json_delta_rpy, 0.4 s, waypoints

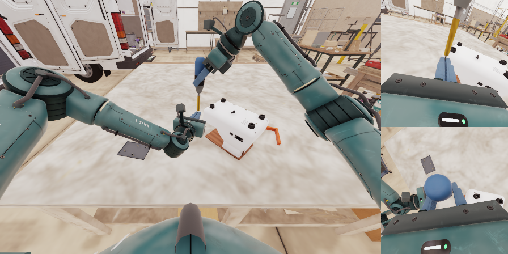R 570 -29 363, 24 56 -79, 92 -39 0, 36. L 559 -28 221, 93 -34 -13, -34 -94 0, 2. Base. Head 0 40. Camera 115 0 528, 77 0 -64, 0 -100 0

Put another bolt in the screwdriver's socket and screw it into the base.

{"right": {"rotation": {"roll": 0.3, "pitch": -0.1, "yaw": -13.7}, "grip": 0.24}, "left": {"position": {"x": 1.0, "y": -0.8, "z": 1.7}, "rotation": {"roll": -0.1, "pitch": -0.2, "yaw": 0.0}, "grip": 0.00}, "base": {"forward": 0.1, "left": 0.3, "turn_left": 0.0}}
